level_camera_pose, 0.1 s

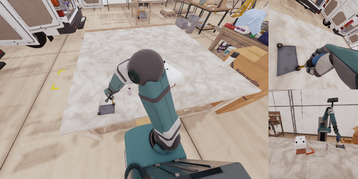R -200 661 405, 9 100 -3, -75 8 66, 28, tips 15 27 124, 24 70 125, 5 69 125. Base. Camera 801, 0 80 60, 100 0 0
R450665351509600497425508566028t500500500i500500500m500500500 B500500500

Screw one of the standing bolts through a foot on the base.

R450666351509600497426509566013t502527490i498488497m501486495
